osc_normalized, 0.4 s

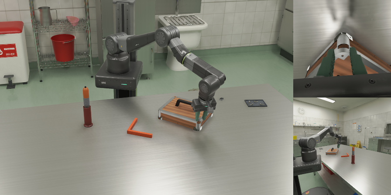R 519 523 81, -26 -9 -96, 37 -93 -1, 27. Base. Camera 2076 449 1005, -88 -11 -47, -14 99 1

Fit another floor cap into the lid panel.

[0.006, 0.001, -0.011, 0.000, 0.000, 0.000, 0.54, 0.000, 0.000, 0.000]
